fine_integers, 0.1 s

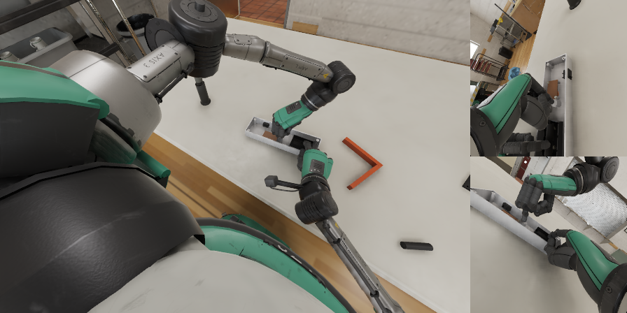R 420 26 9, 40 14 -90, 89 17 42, 0, tips 33 78 95, 29 110 121, 5 40 64, -10 38 58, -22 37 55. L 466 132 37, -10 -9 -99, 61 -80 2, 0, tips 21 -44 80, 17 -50 125, 6 -44 74, -10 -40 66, -22 -39 59. Base. Head 35 54. Camera 121 42 492, 35 34 -87, 57 -82 -9
41963,2587,853,18141,22167,5489,0,3268,7799,9458,2852,10983,12117,532,3995,6376,-981,3787,5846,-2223,3725,5458,46610,13157,3663,29163,9819,-1889,0,2078,-4383,8030,1686,-4972,12508,616,-4365,7399,-984,-3981,6571,-2246,-3899,5935,0,0,0,6165,9430

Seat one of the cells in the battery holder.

41750,2549,717,18164,22193,5426,0,3276,7807,9459,2845,10600,12219,511,4055,6457,-988,3790,5813,-2217,3724,5493,46503,13245,3108,29159,9831,-1963,0,2069,-4406,8015,1585,-5981,12710,636,-4296,7379,-990,-3993,6485,-2197,-3903,5939,-1,1,0,6152,9430
